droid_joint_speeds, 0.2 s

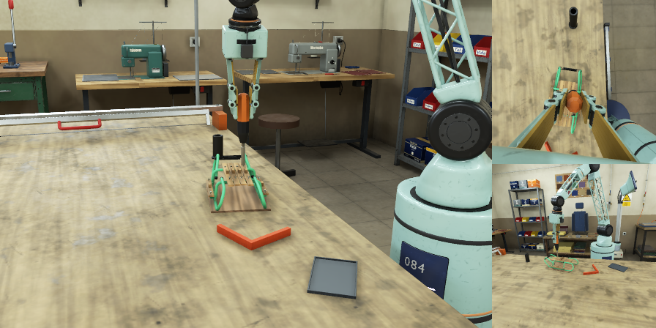R joints 69 16 120 -11 40 64, 213 -574 252, -9 -12 -99, -83 56 1, 33. Torso joints 9. Base. Camera 1208 527 547, -64 -70 -30, -74 67 1

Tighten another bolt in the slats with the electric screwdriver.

[0.00, 0.00, 0.00, 0.00, 0.00, 0.00, 1.00, 0.000, 0.000, 0.000, 0.00]
